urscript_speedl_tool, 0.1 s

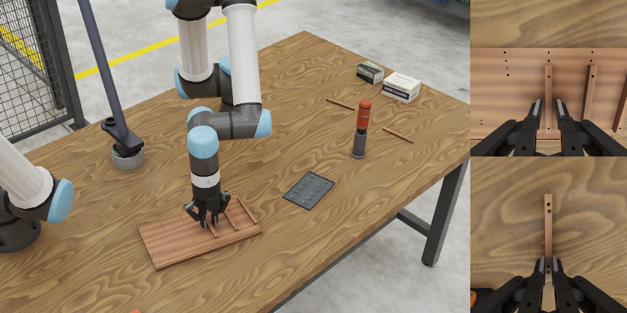R -668 1109 516, 0 100 0, 94 0 34, 9. L -100 1102 1091, 0 100 0, 91 0 42, 23. Camera 1140, -2 63 78, 100 2 0

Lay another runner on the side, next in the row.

speedl(in_tool([0.017, 0.028, -0.130, -0.01, 0.20, 0.08]), a=5) # right
rq_move(255) # right
speedl(in_tool([0.002, 0.002, -0.049, 0.00, 0.00, 0.00]), a=5) # left
rq_move(196) # left
